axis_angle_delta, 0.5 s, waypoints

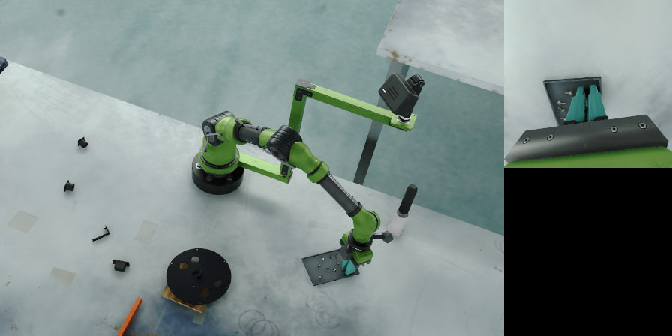R 168 497 775, 2 -2 -100, 68 74 0, 10. Camera 1297 494 2383, -64 -19 -75, -37 92 9

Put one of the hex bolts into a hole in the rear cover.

position: 0.0 0.0 -0.1; rotation: 0.73 0.17 0.66 0.1; gripper: 0.5
